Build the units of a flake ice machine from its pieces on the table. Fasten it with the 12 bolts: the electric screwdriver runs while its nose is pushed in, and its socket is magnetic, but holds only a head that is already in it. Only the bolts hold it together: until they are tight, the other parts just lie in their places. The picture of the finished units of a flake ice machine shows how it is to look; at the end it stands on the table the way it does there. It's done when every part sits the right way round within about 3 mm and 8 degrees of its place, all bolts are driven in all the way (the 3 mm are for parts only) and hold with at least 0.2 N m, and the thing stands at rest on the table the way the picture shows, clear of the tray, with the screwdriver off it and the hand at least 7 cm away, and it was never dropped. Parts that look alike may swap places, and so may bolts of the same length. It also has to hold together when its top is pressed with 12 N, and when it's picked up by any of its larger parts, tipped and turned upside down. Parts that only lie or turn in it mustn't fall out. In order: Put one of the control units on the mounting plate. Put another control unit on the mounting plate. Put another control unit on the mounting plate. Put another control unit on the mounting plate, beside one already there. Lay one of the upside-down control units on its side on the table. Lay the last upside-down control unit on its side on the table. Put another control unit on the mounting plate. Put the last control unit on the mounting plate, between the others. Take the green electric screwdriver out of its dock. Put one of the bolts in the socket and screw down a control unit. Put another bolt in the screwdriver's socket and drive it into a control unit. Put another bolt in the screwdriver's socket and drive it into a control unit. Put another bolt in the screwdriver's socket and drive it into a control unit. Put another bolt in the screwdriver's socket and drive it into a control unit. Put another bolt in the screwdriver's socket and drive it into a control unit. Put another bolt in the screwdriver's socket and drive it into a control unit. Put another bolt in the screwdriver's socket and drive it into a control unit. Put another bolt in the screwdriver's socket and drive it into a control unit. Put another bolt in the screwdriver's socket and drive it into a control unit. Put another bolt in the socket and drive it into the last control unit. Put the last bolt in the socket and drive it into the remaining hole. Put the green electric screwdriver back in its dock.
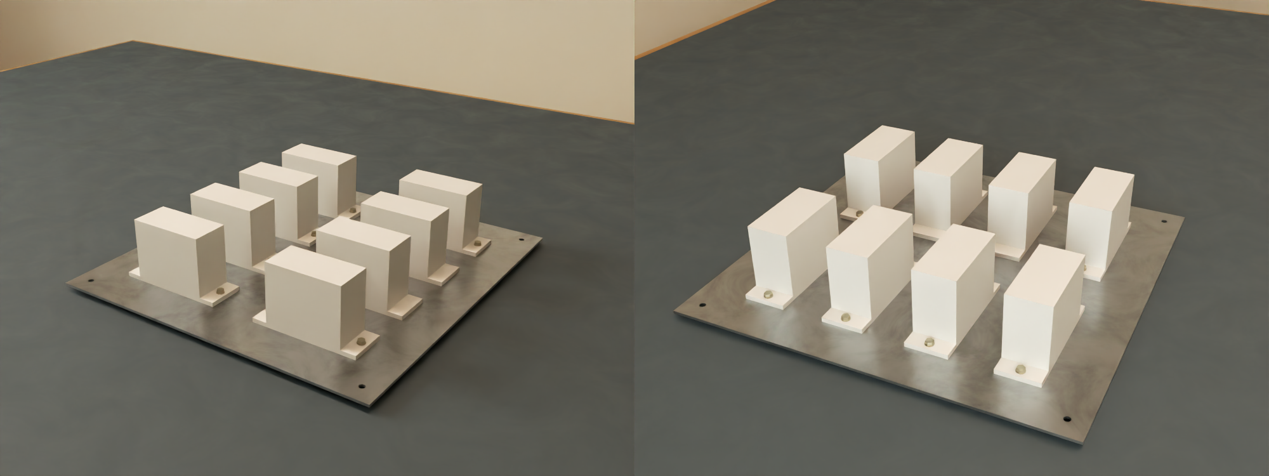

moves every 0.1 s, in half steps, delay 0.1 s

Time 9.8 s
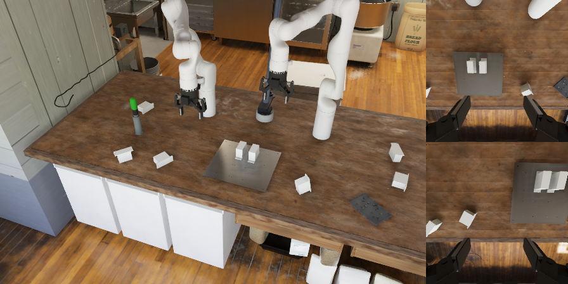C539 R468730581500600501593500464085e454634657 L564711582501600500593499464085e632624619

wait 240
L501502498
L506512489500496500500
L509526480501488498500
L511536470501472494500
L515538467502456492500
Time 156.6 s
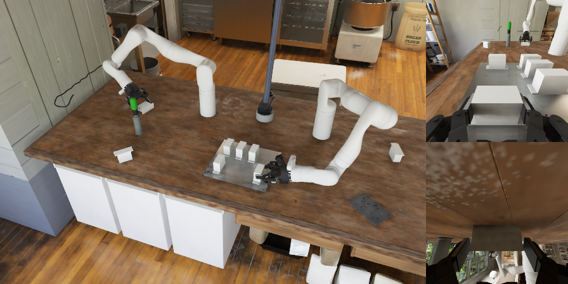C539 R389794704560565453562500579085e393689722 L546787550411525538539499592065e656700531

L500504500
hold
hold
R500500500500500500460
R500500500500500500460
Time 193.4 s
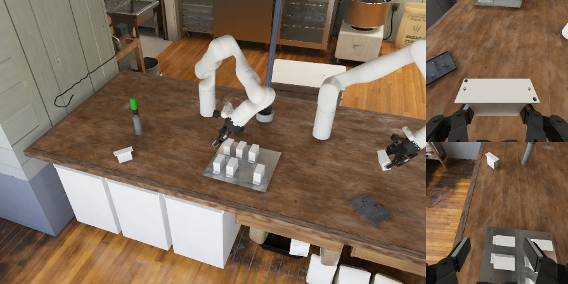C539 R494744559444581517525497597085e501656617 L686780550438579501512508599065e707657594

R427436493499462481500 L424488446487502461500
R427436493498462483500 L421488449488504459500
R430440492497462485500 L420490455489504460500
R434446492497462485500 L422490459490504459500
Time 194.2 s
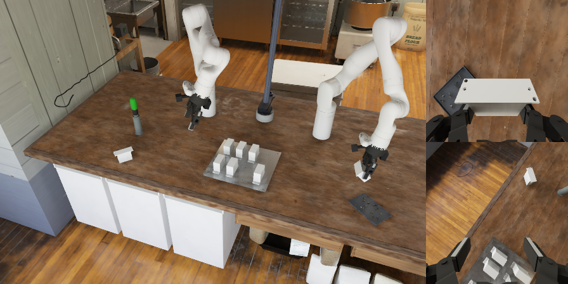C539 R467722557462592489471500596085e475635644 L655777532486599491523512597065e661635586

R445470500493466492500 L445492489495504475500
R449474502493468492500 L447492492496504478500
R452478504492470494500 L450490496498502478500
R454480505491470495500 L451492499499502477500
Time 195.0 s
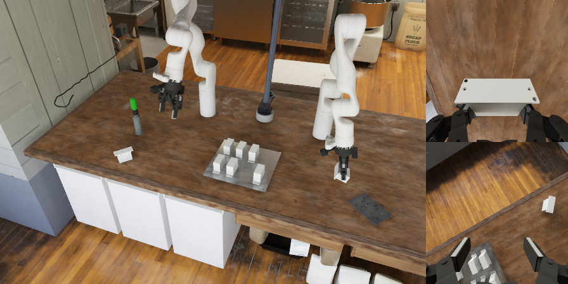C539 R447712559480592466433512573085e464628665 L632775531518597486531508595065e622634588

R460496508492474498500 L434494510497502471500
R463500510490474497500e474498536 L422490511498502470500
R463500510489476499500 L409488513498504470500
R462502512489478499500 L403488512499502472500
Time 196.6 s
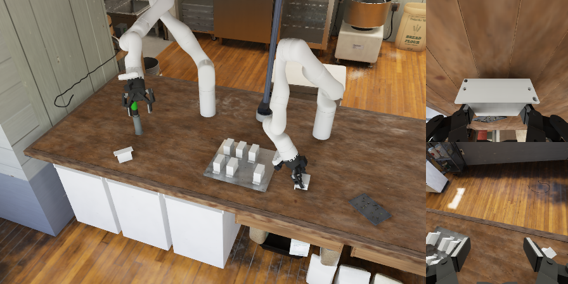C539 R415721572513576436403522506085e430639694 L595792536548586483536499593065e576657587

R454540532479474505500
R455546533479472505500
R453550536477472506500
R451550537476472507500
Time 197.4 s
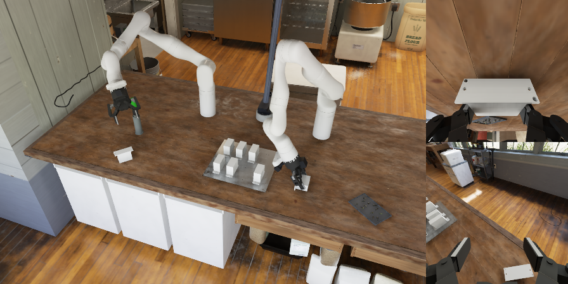C539 R394741588534556424407506464085e396679719 L595793536547586482536499593065e576657587

R441570543485486503500
R442582541490492502500
R452594531495496502500
R462602525
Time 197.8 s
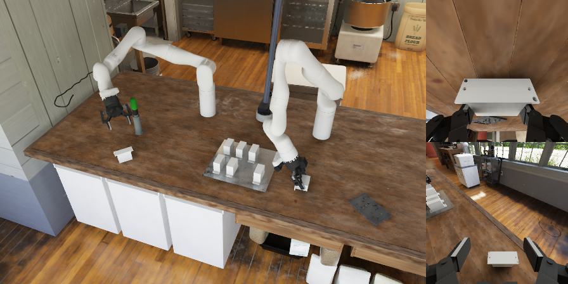C539 R382757597539549422411500455085e390700724 L595793536547586482536499593065e576657587

R475606516
R491604509
R501592503
R503578499
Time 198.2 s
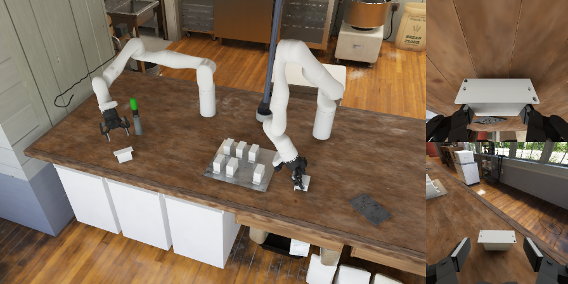C539 R377778600539549422411500455085e386715724 L595793536547586483536499593065e576657587

R498556499
R501540498
R500522500
hold
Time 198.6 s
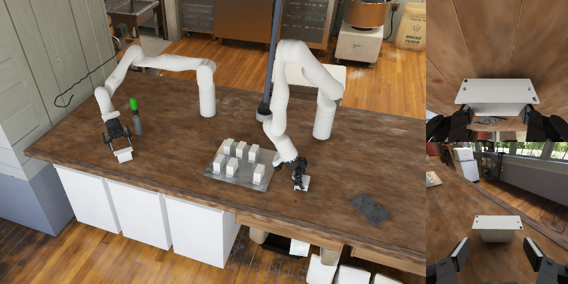C539 R378789600539549422411500455085e386721724 L595793536547586483536499593065e576657587

hold
R500500500
hold
hold
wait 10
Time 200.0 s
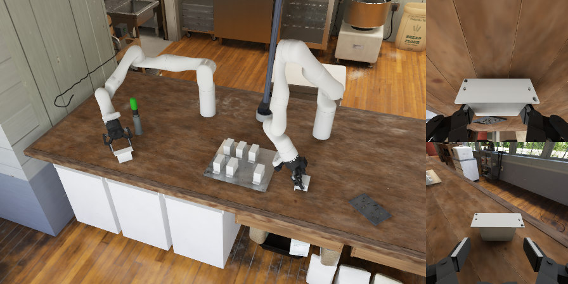C539 R378790600539549422411500455085e386721724 L595793536547586483536499593065e576657587

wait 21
R501502498 L500502500
R505508491 L497508501
R508516481 L497512501
R511520474498502499500 L497508501
R511518474
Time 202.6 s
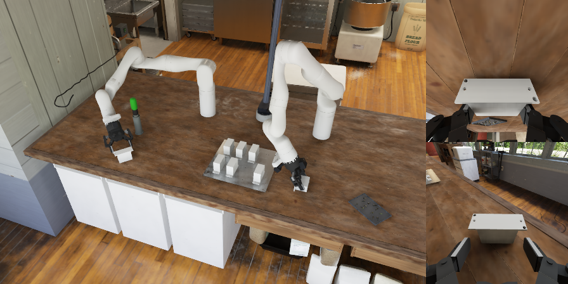C539 R379792597539549422410500456085e385723722 L595795536547586483536499593065e575658586

R512518477 L499500502
R510514476
R508514481 L499502502
R508508486
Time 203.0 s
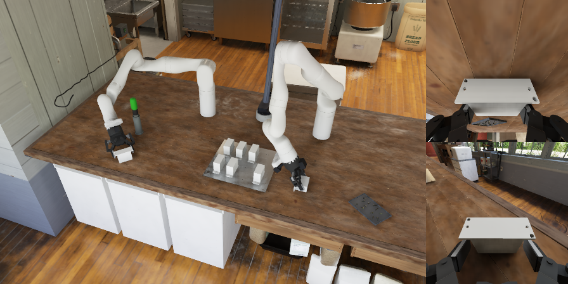C539 R381796592538548421410500456085e384725719 L595795536547586482536499593065e575658586

L500504500
hold
hold
hold
R498500499500500500460
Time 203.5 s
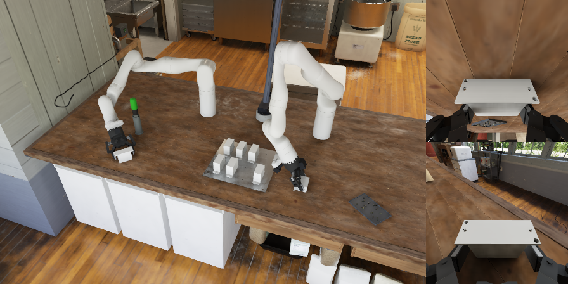C539 R382796591538548421410500456085e384725718 L594795536547586483536499593065e575658586

R500500500500500500460
R500500500500500500460
R500500500500500500460
R500500500500500500490
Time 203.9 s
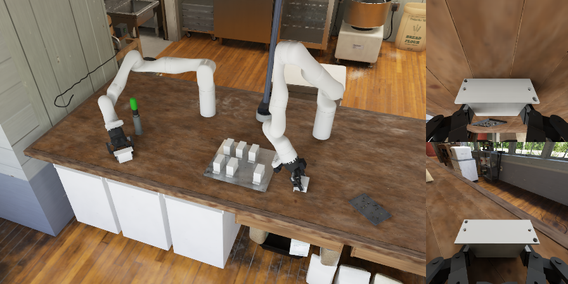C539 R382796591538548421410500456066e384725718 L594795536547586483536499593065e575658586

R500500500500500500490
R500500500500500500490
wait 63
L502502501500500500520
hold
hold
hold
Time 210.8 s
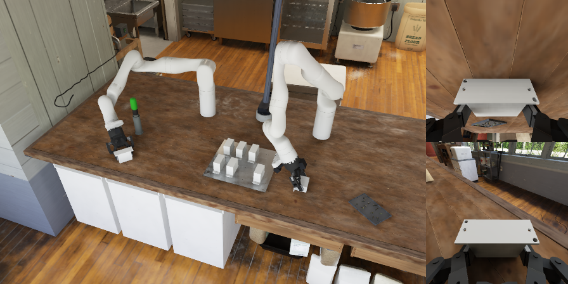C539 R382796591538548421410500456065e384725718 L595795536547586483536499593085e574658586

hold
R500490500 L500490500
R498476499 L498474499
R498448499 L500456496
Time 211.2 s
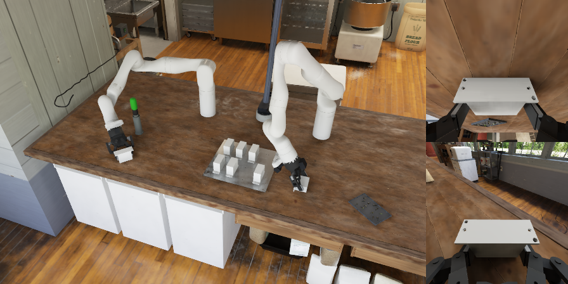C539 R382794591538548421410500456065e384724718 L595793536547586482536499593085e576657587

R497426501 L505444496503500504500
R504412500 L506452497507500517500
R511412501 L503472499514500533500
R522434501505498507500e514434508 L502492501517498541500
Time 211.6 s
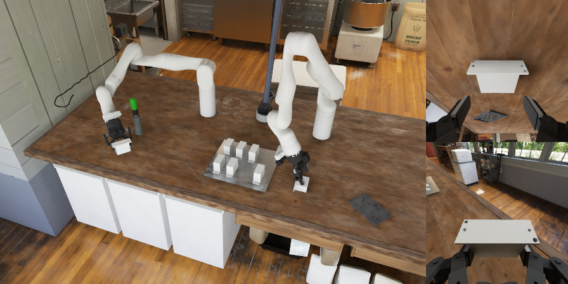C539 R383778591538549421410500456065e386712720 L595784536537592487536499593085e589647586

R531460501510498519500 L500496500517498545500
R538484500516496534500 L499498502516500542500
R533498502525494547500 L501496498515500540500
R529508502531492553500 L497498501517500541500
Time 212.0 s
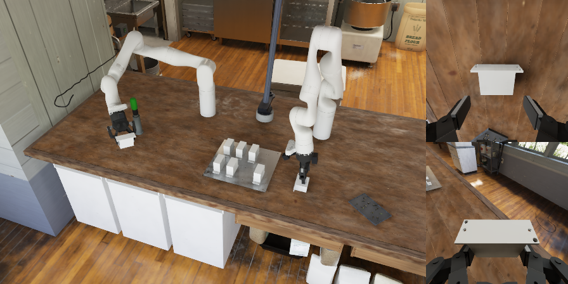C539 R389773592528565429413485453065e391690716 L595783536509600497536499593085e612641579

R529510502535490553500 L501498498517498541500
R529514504536488551500 L498498499515500540500
R529512504535486548500 L498500499515500540500
R528512506536486544500 L498500499518500543500
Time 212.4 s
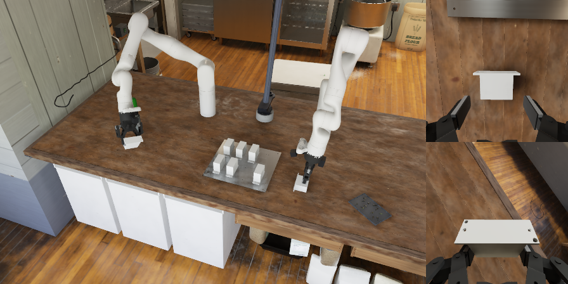C539 R394777593506586449426469440065e406660693 L596782536483598508537499593085e635642571

R523510503534488538500 L500500500519498546500e628544450
R520508504532488533500 L500500500519498546500
R519508503531488530500 L500500500516500542500
R522508505534488529500 L501500498513500534500
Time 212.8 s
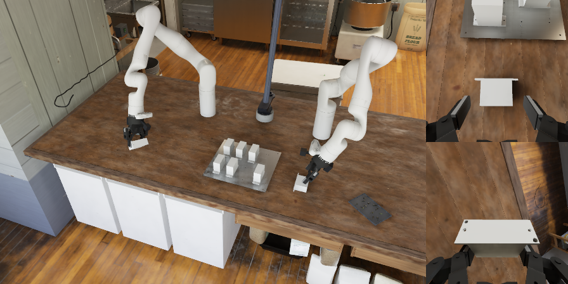C539 R399778594487594469440468426065e425645669 L596782536455587519537499593085e659651562

R523510503535488528500 L503500499509500525500
R522510505540488528500 L501502498506500514500
R525512504544486528500
R526512502546484529500 L497500501503500504500
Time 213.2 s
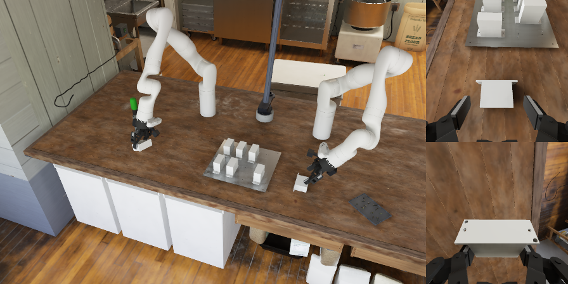C539 R403780595471595493453479414065e440644648 L596782535445580523537499593085e668657559

R525516504547486527500
R525522504541488522500
R529532502533492515500 L500500500
R526540502519496510500
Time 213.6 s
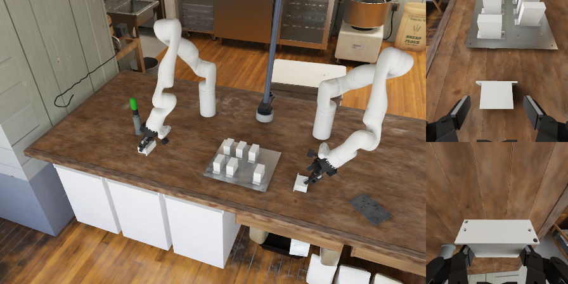C539 R408784596457589515463498407065e449651630 L596782535444580523537499593085e669658559

R521544502509498505500
R512540504
R507534499
R503520499
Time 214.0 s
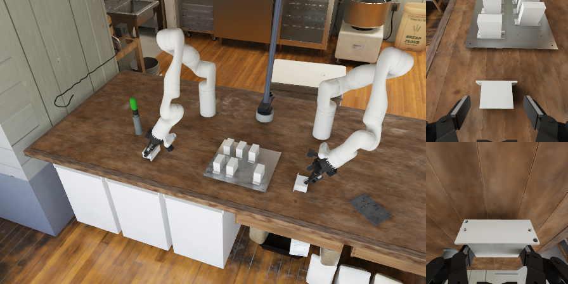C539 R411792596455587518464501407065e451657622 L596782535444580523537499593085e669658559

R502508501
hold
hold
hold
hold
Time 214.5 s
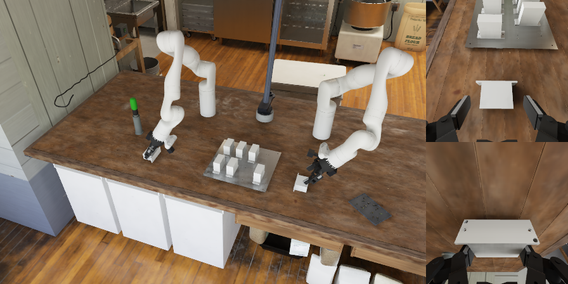C539 R412793596455587518464501407065e450657622 L596782535444580523537499593085e669658559

hold
hold
hold
R500500500
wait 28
R500504500 L499508502
R500508500 L497520501
R502510501 L495532502
L493534501
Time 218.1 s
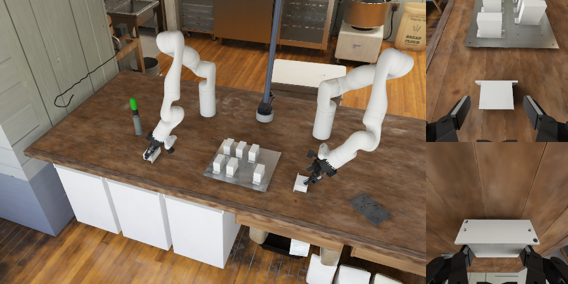C539 R412794596455587519464501407065e450658621 L596785535444580523537499593085e669660556

R503500499 L495534502
R501500498 L495532502
R501502498 L496528503
L496522503
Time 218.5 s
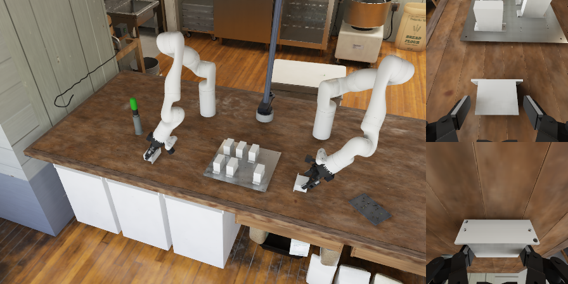C539 R412795596455587518464501407065e450659621 L595792536444580523537499593085e669665552

R502504501 L499514502
R502504501
hold
hold
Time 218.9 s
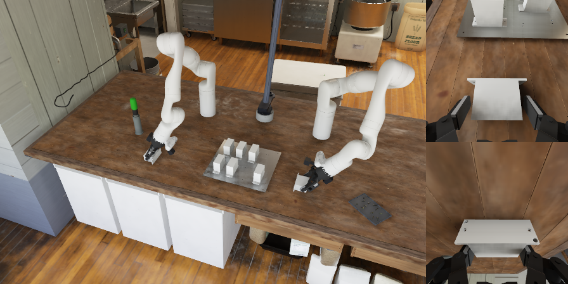C539 R412795596455587518464501407065e451659620 L595794536444580523537499593085e670667551

hold
L501500498500500500460
L500500500500500500460
L500500500500500500460
L500500500500500500460
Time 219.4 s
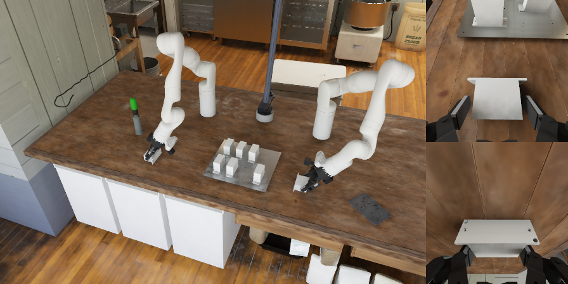C539 R412795596455587518464501407065e450659620 L595794536444580523537499593070e670667551

L500500500500500500490
L500500500500500500490
L500500500500500500490
hold
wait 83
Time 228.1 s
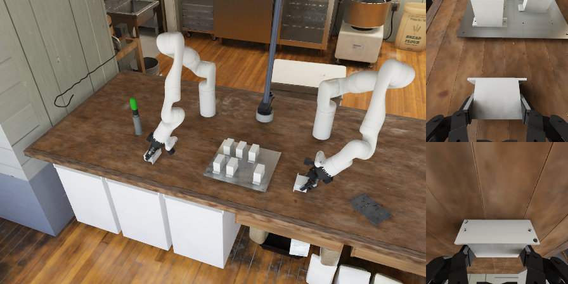C539 R412795596455587518464501407065e450659621 L595794536444580523537499593065e670667551

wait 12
R500502500500500500520
hold
hold
hold
R498498499
R500486500 L500488500
